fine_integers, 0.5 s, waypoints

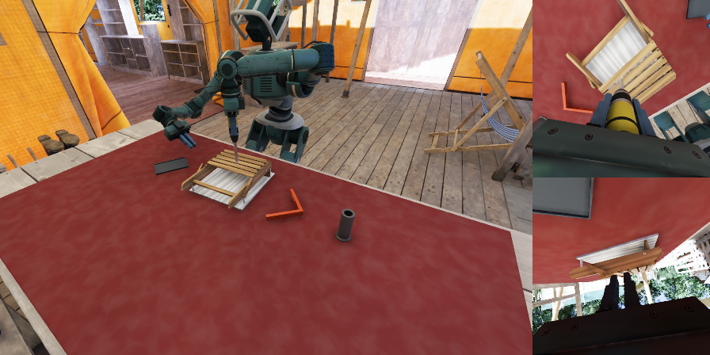R 491 -99 112, 1 85 -52, -100 1 0, 10. L 491 169 246, 1 -1 -100, -75 -66 0, 34. Base. Camera 1087 734 598, -67 -48 -57, -57 82 -2
49056,-9931,11189,-15935,16053,8902,996,49107,16883,24610,28624,-12889,218,3417,0,0,0

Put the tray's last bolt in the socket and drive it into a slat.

49030,-9896,11208,-15936,16057,8895,998,48995,24761,23651,28999,-12101,94,0,43,-32,-1
